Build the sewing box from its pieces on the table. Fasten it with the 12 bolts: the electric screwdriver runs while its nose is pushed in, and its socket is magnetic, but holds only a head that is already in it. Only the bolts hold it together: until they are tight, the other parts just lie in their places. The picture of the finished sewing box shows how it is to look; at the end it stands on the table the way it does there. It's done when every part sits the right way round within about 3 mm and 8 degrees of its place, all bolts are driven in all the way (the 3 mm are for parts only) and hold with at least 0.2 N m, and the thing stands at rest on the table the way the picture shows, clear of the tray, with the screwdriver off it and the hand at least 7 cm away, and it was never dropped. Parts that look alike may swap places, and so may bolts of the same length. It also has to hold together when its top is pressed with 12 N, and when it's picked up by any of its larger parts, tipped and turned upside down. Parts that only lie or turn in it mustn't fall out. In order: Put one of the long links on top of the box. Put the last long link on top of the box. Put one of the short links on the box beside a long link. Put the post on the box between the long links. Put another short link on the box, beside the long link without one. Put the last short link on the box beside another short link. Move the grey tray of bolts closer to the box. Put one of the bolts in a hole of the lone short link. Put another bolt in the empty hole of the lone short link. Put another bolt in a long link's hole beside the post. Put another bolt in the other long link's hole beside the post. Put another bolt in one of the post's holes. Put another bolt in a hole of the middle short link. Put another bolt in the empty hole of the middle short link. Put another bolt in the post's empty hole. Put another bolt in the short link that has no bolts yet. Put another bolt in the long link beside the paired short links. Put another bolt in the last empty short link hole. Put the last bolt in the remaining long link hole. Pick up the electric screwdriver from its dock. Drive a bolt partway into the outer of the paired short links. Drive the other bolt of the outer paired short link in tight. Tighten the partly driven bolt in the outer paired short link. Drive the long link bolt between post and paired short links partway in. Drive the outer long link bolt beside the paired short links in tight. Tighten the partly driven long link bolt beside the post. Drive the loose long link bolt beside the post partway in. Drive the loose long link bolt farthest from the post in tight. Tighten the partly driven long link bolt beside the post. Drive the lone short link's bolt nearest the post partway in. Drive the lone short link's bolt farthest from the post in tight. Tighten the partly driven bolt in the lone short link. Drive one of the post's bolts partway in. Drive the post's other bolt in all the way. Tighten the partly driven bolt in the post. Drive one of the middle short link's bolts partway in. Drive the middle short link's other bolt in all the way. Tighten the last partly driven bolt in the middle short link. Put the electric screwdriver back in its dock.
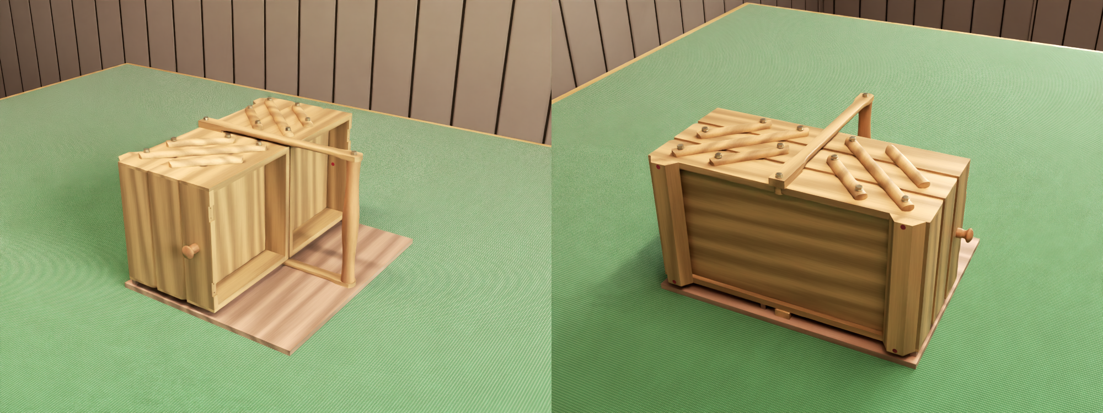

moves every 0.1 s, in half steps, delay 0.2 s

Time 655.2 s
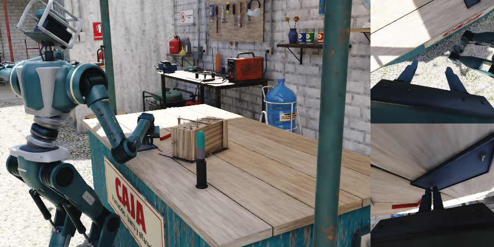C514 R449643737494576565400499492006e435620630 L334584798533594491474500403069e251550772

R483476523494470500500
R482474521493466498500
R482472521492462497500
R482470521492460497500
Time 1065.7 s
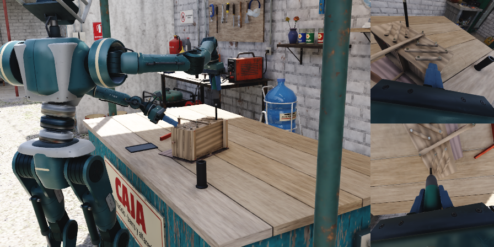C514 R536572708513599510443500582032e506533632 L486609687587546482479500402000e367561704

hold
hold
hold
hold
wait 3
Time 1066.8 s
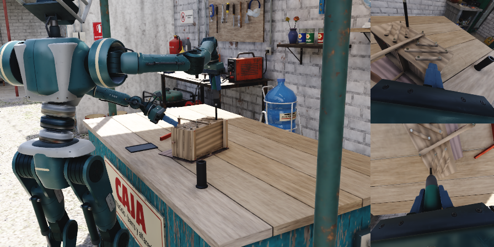C514 R536572708513599510443500582032e506533632 L486609687587546482479500402000e367561704

hold
hold
hold
hold
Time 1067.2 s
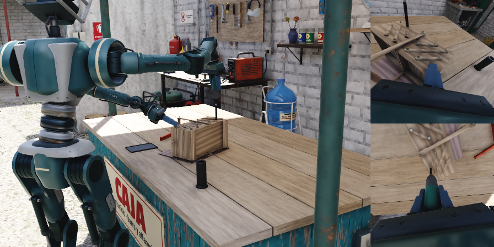C514 R536572708513599510443500582032e506533632 L486609687587546482479500402000e367561704

hold
hold
hold
hold
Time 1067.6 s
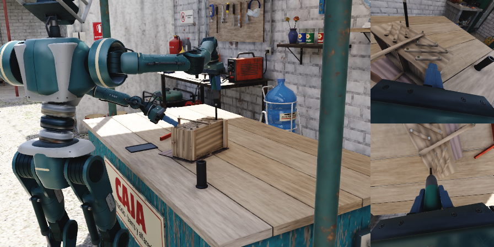C514 R536572708513599510443500582032e506533632 L486609687587546482479500402000e367561704

hold
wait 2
R500510500
R500502500
R500496500
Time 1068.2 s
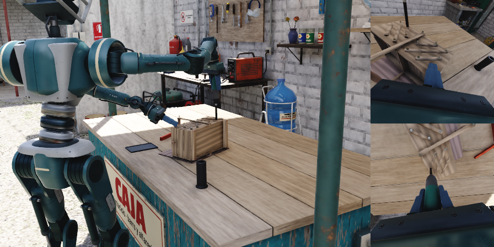C514 R536572708513599510443500582032e506533632 L486609687587546482479500402000e367561704

hold
R500504500
R500508500
R500514500
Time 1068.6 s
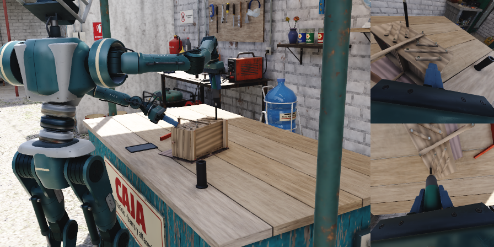C514 R536571708513599510443499582032e506532632 L486609687587546482479500402000e367561704

R500516500
R501516502
hold
hold
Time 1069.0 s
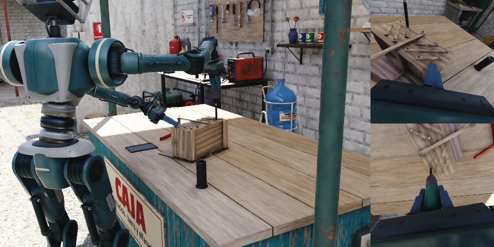C514 R535572708513599510442499582032e506533632 L486609687587546482479500402000e367561704

hold
hold
hold
hold
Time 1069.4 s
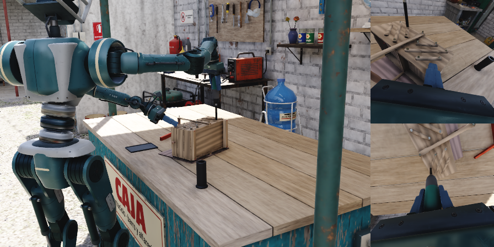C514 R536572708513599510443499582032e506533632 L486609687587546482479500402000e367561704

hold
hold
hold
hold
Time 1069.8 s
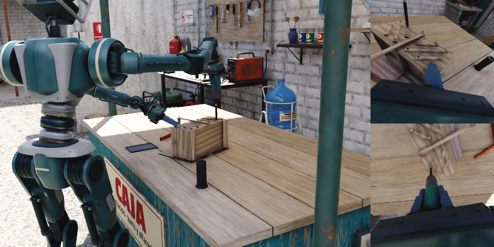C514 R536572708513599510443499582032e506533632 L486609687587546482479500402000e367561704

hold
hold
hold
R501510502
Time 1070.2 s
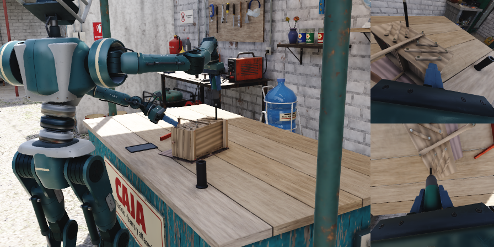C514 R536572708513599510443499582032e506533632 L486609687587546482479500402000e367561704

R500486500
R498458501
R499454498
R493462492
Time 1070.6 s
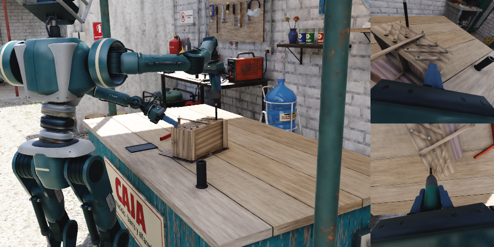C514 R536570708513599509443500582032e506532632 L486609687587546482479500402000e367561704

R485484473
R475494456
R468498445
R467498447
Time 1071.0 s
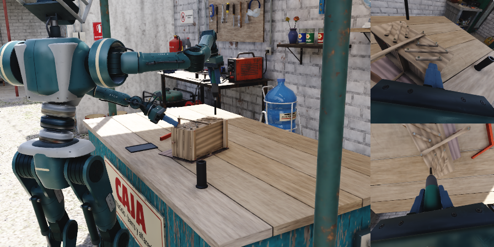C514 R533564704513599510443500582032e508531627 L486609687587546482479500402000e367561704

R474500459
R482500473
R491498487
hold
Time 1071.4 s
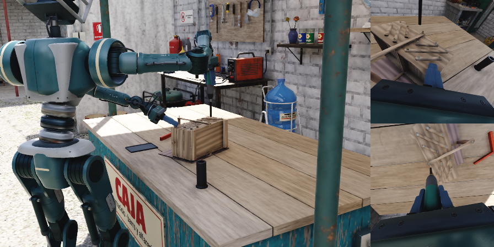C514 R528564694513599510443499582032e509531618 L486609687587546482479500402000e367561704

hold
hold
hold
hold
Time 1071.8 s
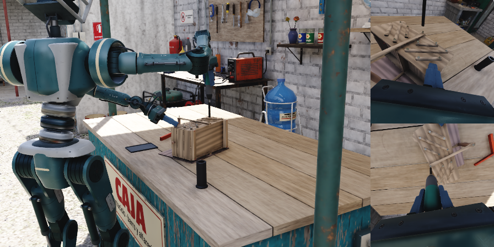C514 R527564693513599509443499582032e509531617 L486609687587546482479500402000e367561704

hold
hold
hold
hold
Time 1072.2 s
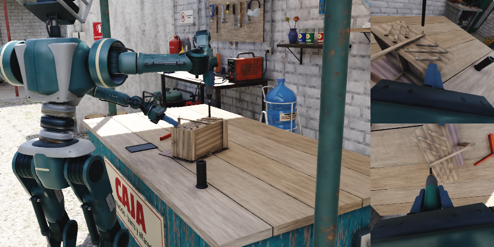C514 R527564693513599510443499582032e510531617 L486609687587546482479500402000e367561704

hold
hold
hold
hold
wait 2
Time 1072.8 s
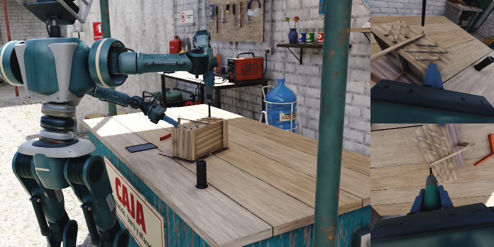C514 R527564693513599510443499582032e509531617 L486609687587546482479500402000e367561704

hold
hold
hold
hold
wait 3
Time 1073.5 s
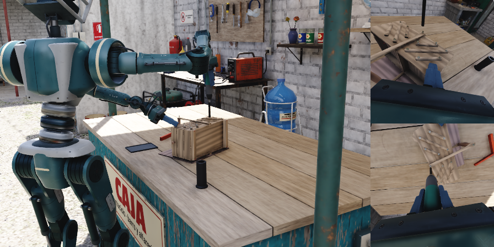C514 R527564693513599510443499582032e510531617 L486609687587546482479500402000e367561704

hold
hold
hold
hold
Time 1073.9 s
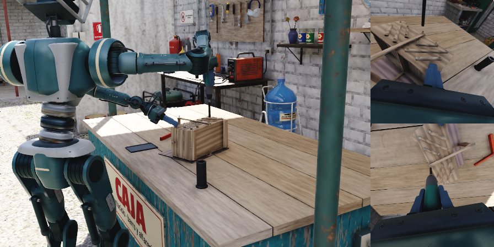C514 R527564693513599510443499582032e510531617 L486609687587546482479500402000e367561704

hold
hold
hold
hold
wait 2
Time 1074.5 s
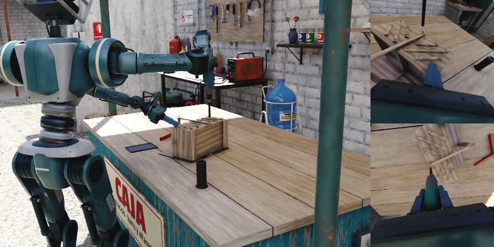C514 R527564693513599510443499582032e510531617 L486609687587546482479500402000e367561704

hold
hold
hold
hold
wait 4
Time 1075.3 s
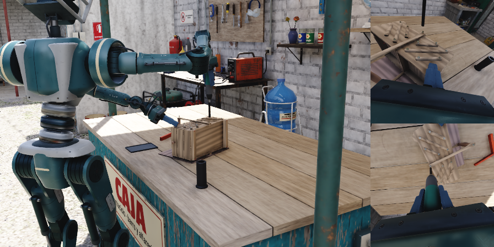C514 R527564693513599510443499582032e510531617 L486609687587546482479500402000e367561704

hold
hold
hold
hold
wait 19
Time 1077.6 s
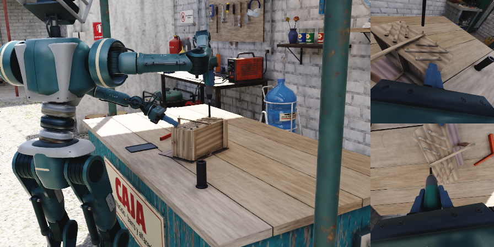C514 R527564693513599510443499582032e510531617 L486609687587546482479500402000e367561704

hold
hold
hold
hold
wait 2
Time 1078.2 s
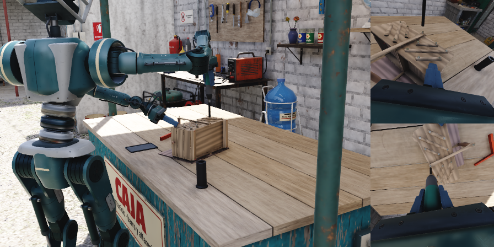C514 R527564693513599510443499582032e510531617 L486609687587546482479500402000e367561704

hold
R502500499
R506508489507500508500
R516516478512500514500
R519518476515500514500
R515514481512500511500
R508508491
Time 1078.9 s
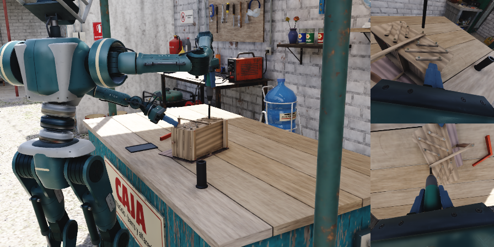C514 R529567691507599515443491582032e510532610 L486609687587546482479500402000e367561704

R503504497
R500504500
R500504500
R500502500
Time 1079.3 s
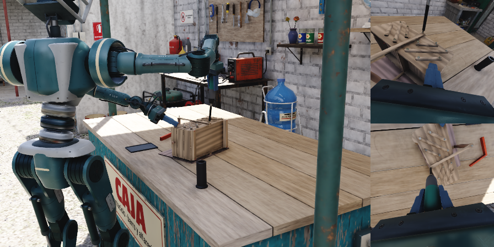C514 R530569689503598519444486581032e510532608 L486609687587546482479500402000e367561704

R498502501
R497502503
R495502504
R497502505501500502500
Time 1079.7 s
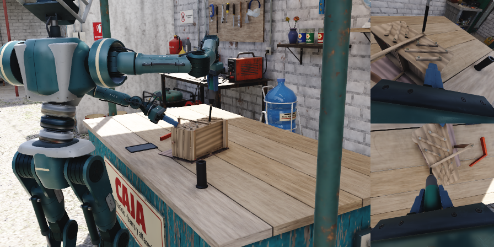C514 R530569689503598519444486582032e510532608 L486609687587546482479500402000e367561704

R498500504
R495500507499500498500
R494500508497500497500
R491500508496500495500
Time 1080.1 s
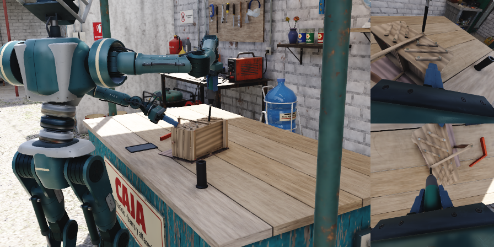C514 R530569689503598518444487582032e510532609 L486609687587546482479500402000e367561704

R492500507496500495500
R491502508495500494500
R492502509495500494500
R494502508495500494500
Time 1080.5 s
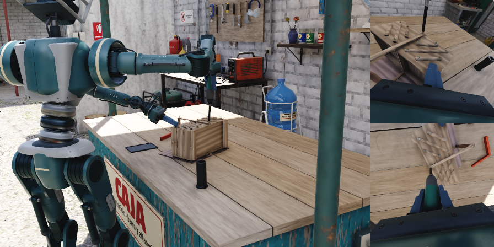C514 R528569691508599515443492582032e510532612 L486609687587546482479500402000e367561704

R495502507495500494500
R495502504496500495500
R497504503497500497500
hold
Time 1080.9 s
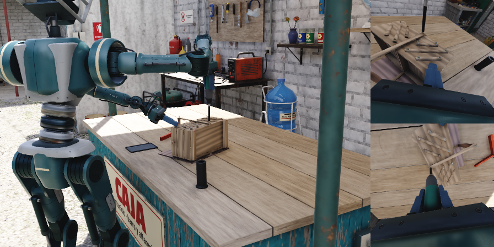C514 R526569692512599511443498582032e510532615 L486609687587546482479500402000e367561704

hold
hold
hold
hold
hold
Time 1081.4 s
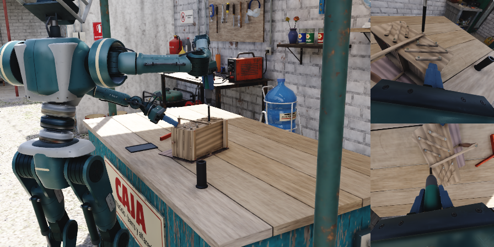C514 R526569693513599510443499582032e510533615 L486609687587546482479500402000e367561704

hold
hold
hold
hold
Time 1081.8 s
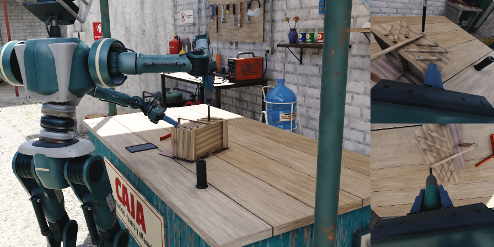C514 R526569693513599510443499582032e510533615 L486609687587546482479500402000e367561704

hold
hold
hold
R500502500500510500500
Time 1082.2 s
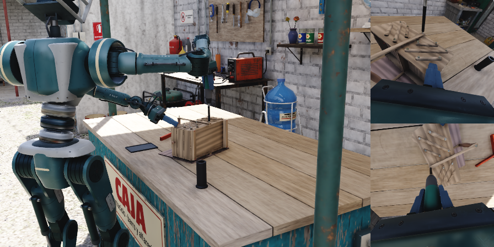C514 R526569693513599510443499582032e510533615 L486609687587546482479500402000e367561704

R500502500500524500500
R498502501498534501500
R498502501498538501500
R498502501500540500500
